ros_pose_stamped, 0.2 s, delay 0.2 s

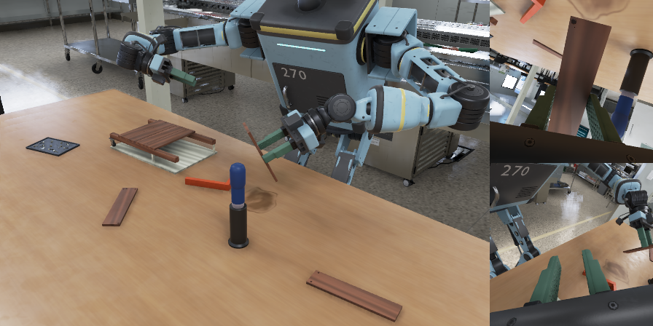R 425 -237 237, -38 86 -33, 68 50 53, 30. L 592 144 161, 64 -61 -46, 60 78 -19, 42. Base. Camera 1426 682 619, -73 -52 -44, -58 81 0
right_pose: {position: {x: 0.4246, y: -0.2370, z: 0.2375}, orientation: {x: -0.223, y: -0.785, z: -0.445, w: 0.369}}
right_gripper: {position: 0.0301}
left_pose: {position: {x: 0.5916, y: 0.1436, z: 0.1615}, orientation: {x: 0.231, y: 0.824, z: -0.241, w: 0.458}}
left_gripper: {position: 0.0422}
base: {forward: 0.0000, left: 0.0000, turn_left: 0.000}

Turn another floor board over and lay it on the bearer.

right_pose: {position: {x: 0.4362, y: -0.2140, z: 0.2381}, orientation: {x: -0.317, y: -0.686, z: -0.492, w: 0.433}}
left_pose: {position: {x: 0.5531, y: 0.0497, z: 0.1847}, orientation: {x: 0.357, y: 0.710, z: -0.342, w: 0.502}}
left_gripper: {position: 0.0351}
base: {forward: -0.0001, left: -0.0001, turn_left: 0.000}
